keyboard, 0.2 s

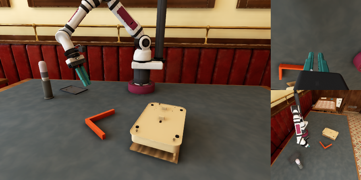R -240 235 712, 40 91 -11, 56 -15 82, 10. Camera 334, 0 35 94, 100 -1 0

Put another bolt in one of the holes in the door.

> a36 f8 w30 i2 e4 j6
